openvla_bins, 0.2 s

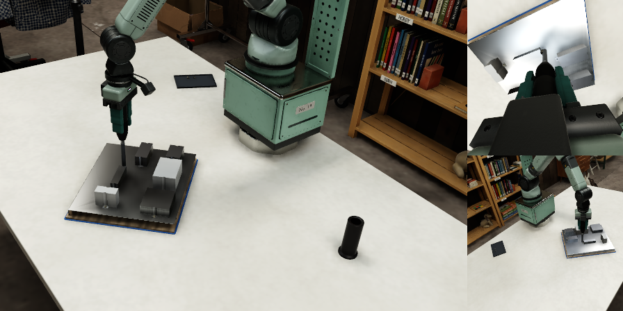R -293 -82 1410, -7 82 56, 30 -52 80, 33. Camera 1687, 7 -82 -57

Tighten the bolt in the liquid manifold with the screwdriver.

128 131 126 128 128 128 0
